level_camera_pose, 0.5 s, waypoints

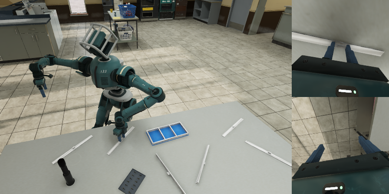R -797 738 1138, -1 100 0, 36 0 -93, 110. L -180 979 877, 0 100 0, 52 0 86, 34. Base. Camera 999, 0 57 82, 100 0 0
R301684535499600500536500407110 L455745469500600500552500586034 B500500500

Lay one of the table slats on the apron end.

L455745469500600500552500586000
